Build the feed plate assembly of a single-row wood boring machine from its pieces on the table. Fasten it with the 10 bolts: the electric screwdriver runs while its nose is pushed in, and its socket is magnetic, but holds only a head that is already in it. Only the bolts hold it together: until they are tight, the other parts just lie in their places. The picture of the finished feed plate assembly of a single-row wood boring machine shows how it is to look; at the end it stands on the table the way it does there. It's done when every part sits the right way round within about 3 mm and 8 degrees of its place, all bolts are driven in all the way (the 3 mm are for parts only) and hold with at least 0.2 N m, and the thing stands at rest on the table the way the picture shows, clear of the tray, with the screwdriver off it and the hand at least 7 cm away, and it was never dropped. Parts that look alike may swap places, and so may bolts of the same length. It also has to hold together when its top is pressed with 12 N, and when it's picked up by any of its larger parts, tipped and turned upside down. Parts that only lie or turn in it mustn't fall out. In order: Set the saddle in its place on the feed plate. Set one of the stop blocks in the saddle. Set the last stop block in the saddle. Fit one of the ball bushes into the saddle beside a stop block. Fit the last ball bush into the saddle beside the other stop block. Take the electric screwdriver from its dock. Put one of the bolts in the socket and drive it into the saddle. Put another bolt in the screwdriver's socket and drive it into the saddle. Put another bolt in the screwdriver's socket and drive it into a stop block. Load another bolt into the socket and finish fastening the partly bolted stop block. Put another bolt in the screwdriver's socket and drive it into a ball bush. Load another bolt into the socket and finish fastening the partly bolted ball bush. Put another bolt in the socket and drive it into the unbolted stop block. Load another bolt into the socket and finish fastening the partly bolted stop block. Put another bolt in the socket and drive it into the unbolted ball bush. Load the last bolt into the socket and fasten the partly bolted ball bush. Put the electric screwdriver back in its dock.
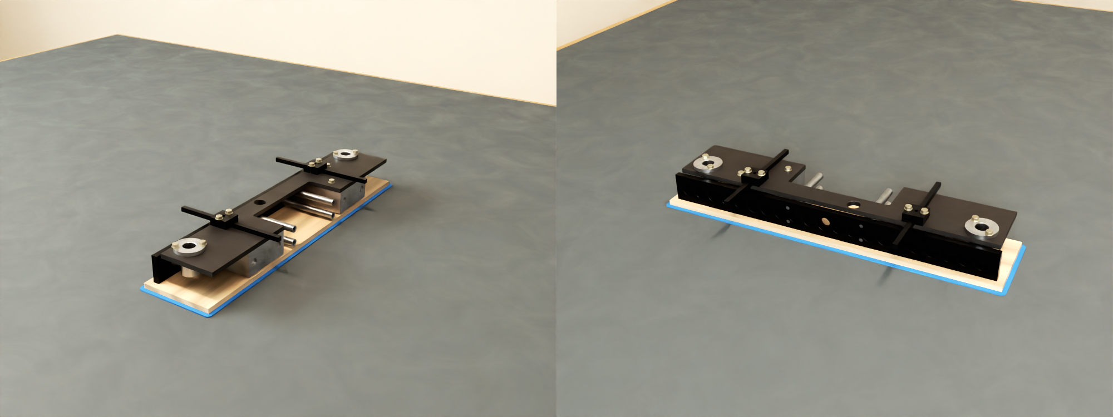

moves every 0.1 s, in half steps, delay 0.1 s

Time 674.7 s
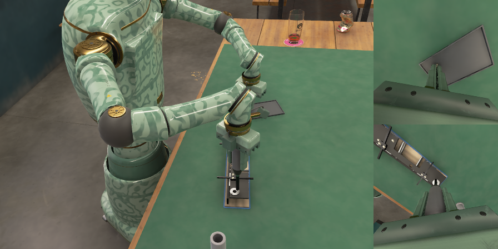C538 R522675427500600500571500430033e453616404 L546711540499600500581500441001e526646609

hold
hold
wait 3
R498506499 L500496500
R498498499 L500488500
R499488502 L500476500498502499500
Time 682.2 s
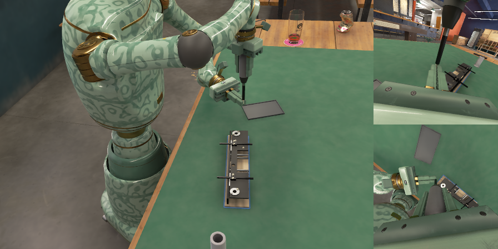C538 R536651510500600500571500430033e497595450 L536682510556508418417499444001e501667627

hold
hold
R497502500
R497498500
R497496500
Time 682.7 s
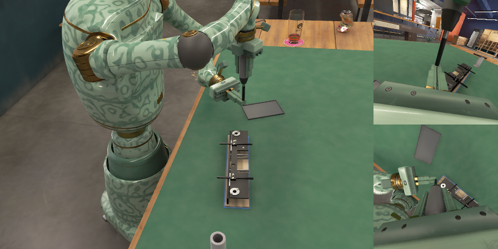C538 R536651510500600500571500429033e497595450 L536681510556508418417499444001e501667627

R499496502
hold
hold
hold
hold
hold
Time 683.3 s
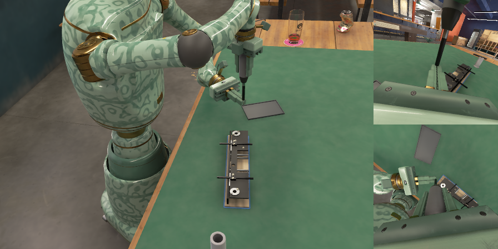C538 R536651510500600500571499430033e497595450 L536681510556507418417499444001e501667627

hold
hold
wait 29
L499498502500500500514
L499498502500500500511
R498498499
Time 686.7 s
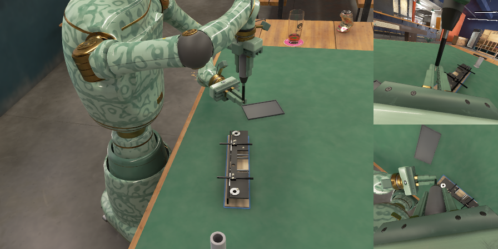C538 R536651510500600500571500430033e497595450 L536681510556507418417499444012e501667627

L498500499
hold
R497488500 L499500502
R497478497 L497498503
R495472483 L495498506
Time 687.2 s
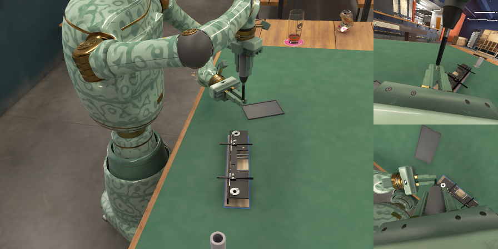C538 R536649510500600500571500429033e496594450 L536681511556507418417499444012e501667627

R491472467 L491498511
R486484445 L486494517
R481498425 L484492526503500503500
R477510414 L485494537515500510500
R478518410 L487496544529500518500e541440536
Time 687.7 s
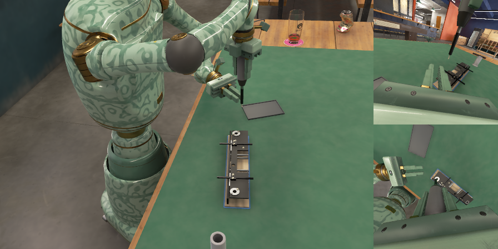C538 R532647493501600500571500429033e489593435 L533680517556513418418499443012e500663634

R481518415 L491500542541500529500
R482516421 L499504543551500536500
R481516422 L499504546556502538500
R481516422 L498504550558502540500
R482516421 L497500557560500541500
